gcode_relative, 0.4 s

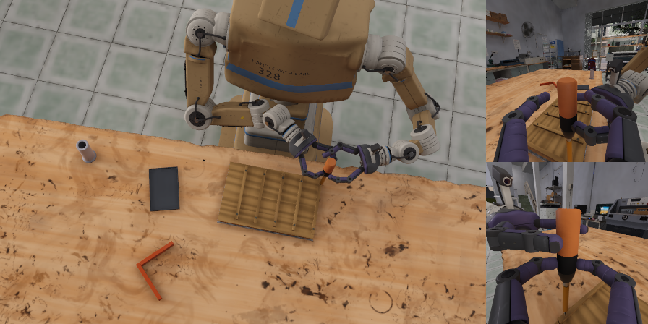R 362 163 162, 63 78 -7, 78 -63 -1, 23, tips 0 -20 130, 0 19 130. L 360 160 206, 36 -93 0, -93 -36 0, 54, tips 0 36 146, 0 -35 147. Base. Camera 995 -35 1742, -37 -4 -93, -16 99 2

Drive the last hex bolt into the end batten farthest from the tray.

T1 G91 G1 X-1.3 Y-2.9 Z0.5 A0.0 B0.0 C0.0 S8.0
T2 G91 G1 X0.0 Y0.0 Z0.0 A0.0 B0.0 C0.0 S54.2
